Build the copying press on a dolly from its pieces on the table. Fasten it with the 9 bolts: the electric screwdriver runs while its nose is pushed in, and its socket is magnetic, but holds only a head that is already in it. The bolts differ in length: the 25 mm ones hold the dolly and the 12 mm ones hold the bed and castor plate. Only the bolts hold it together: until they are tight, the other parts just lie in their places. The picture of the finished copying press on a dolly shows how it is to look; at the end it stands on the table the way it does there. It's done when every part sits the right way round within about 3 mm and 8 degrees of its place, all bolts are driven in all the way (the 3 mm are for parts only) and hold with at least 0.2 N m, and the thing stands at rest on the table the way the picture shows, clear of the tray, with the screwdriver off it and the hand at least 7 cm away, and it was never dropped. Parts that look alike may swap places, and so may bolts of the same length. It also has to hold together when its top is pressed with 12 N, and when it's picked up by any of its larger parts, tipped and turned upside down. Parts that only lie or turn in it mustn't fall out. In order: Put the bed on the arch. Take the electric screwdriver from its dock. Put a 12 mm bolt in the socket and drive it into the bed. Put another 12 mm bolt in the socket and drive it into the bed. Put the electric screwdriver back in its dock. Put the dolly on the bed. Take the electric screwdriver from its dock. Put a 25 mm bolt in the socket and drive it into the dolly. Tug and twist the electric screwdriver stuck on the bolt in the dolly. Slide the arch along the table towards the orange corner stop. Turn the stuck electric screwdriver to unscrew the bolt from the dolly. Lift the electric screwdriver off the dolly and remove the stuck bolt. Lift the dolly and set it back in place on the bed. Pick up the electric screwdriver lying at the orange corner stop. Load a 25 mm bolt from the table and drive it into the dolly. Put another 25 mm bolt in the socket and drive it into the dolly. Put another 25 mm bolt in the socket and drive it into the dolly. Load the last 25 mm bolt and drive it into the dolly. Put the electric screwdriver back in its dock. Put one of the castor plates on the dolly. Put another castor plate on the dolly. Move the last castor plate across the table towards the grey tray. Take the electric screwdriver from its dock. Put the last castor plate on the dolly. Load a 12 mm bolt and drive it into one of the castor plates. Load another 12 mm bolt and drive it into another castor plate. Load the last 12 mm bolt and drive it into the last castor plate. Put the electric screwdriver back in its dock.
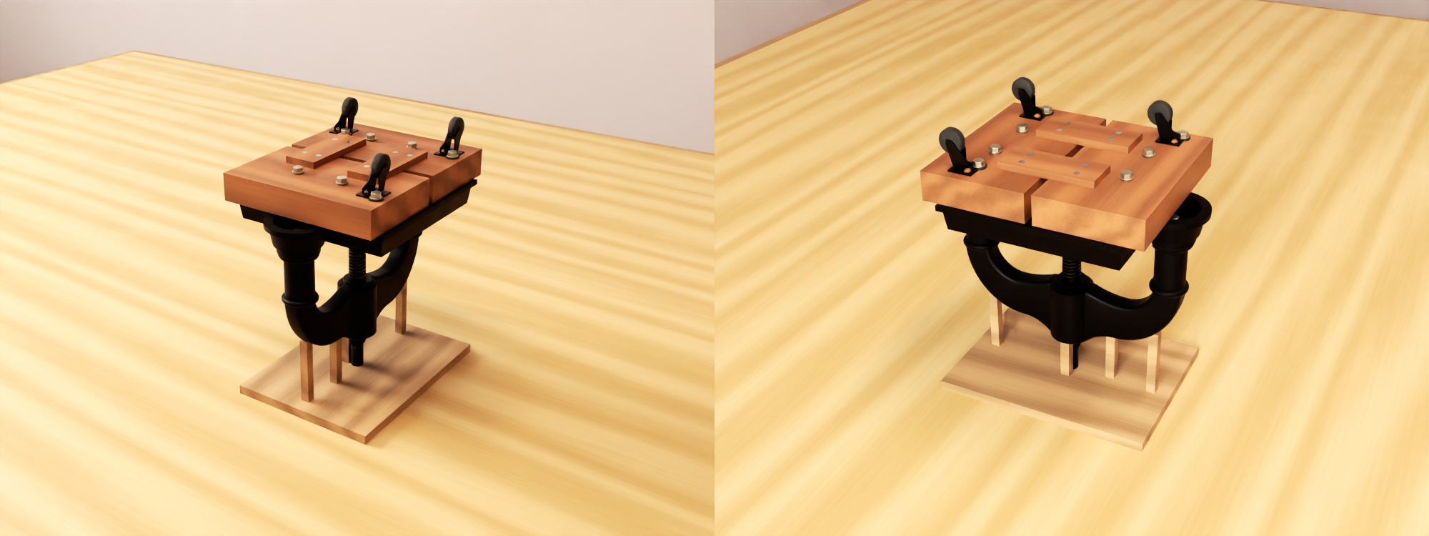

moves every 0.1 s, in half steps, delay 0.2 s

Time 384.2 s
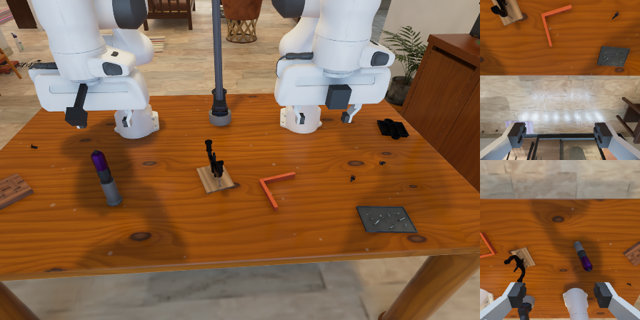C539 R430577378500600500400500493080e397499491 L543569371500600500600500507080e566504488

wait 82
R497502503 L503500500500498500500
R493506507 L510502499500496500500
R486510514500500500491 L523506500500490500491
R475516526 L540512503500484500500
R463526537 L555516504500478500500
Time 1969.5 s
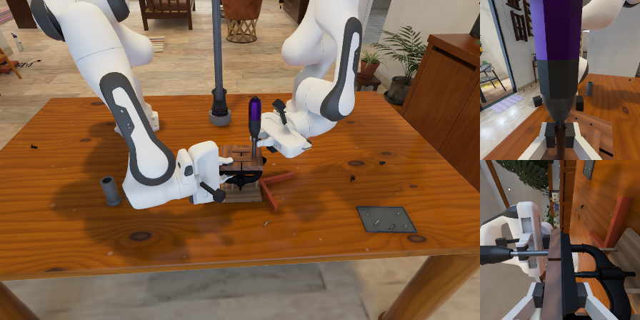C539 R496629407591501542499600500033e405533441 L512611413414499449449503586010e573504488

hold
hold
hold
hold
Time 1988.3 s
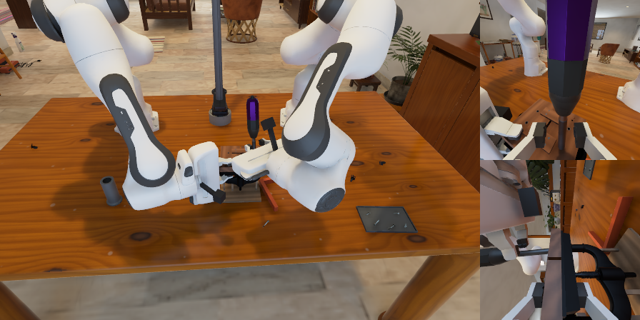C539 R497629406591500542500600500034e405533441 L512611410451514586586495550032e579535451

hold
hold
hold
hold
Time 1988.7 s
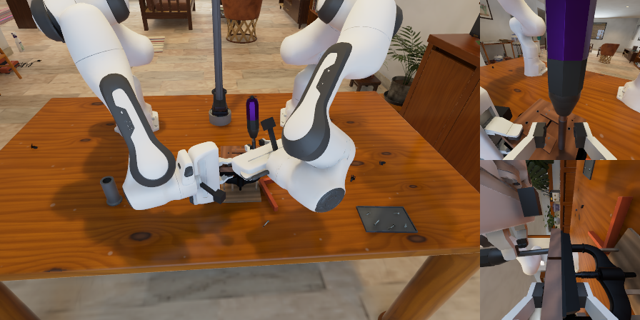C539 R497629406591500542500600500034e405533441 L512611410451514586586495550032e579535451

hold
hold
hold
hold
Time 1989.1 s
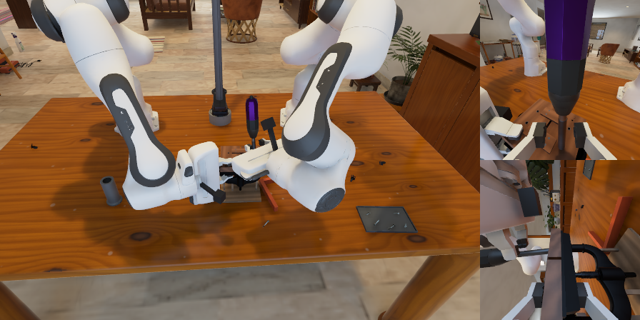C539 R497629406591500542500600500033e405533441 L512611410451514586586495550032e579535451

hold
hold
hold
hold
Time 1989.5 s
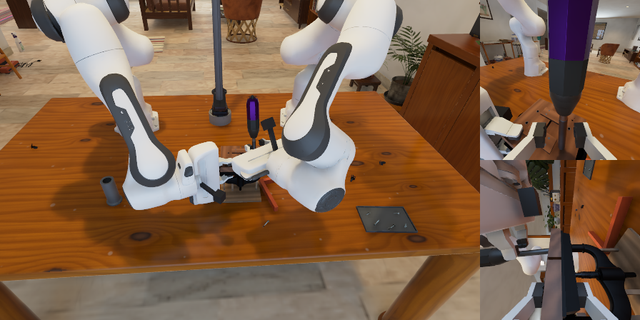C539 R497629406591500542500600500033e405533441 L512611410451514586586495550032e579535451

hold
hold
hold
hold
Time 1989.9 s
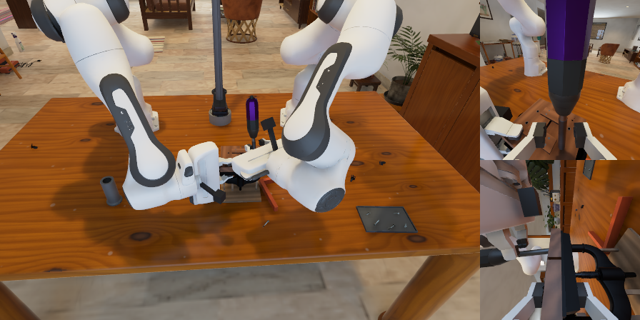C539 R497629406591500542500600500033e405533441 L512611410451514586586495550032e579535451

hold
R501500501500500500515 L501500501500502500503
R501500501500500500510 L500500506497502503500
L496500510
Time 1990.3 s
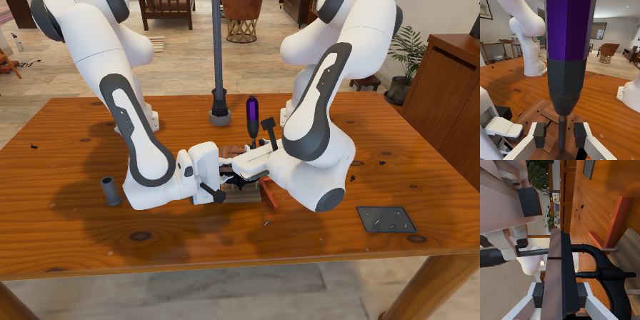C539 R497629406591500542500600500033e405533441 L512611410451514586586495550032e579535451

L492500514497500503496
L492500517
L493500513
L496500510
